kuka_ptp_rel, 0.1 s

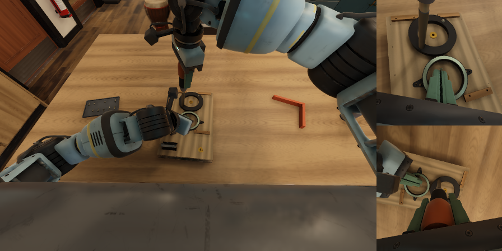R joints 124 9 -82 80 -91 94 -41, 547 16 185, 7 8 -99, 93 37 9, 36. L joints 78 26 -68 124 25 -83 -130, 485 16 49, 57 -33 -75, -49 -87 1, 2. Torso joints 350. Base. Camera 200 1 474, 51 1 -86, 1 -100 0

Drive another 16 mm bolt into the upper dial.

R: GRIP(0.3)
L: GRIP(0.0)
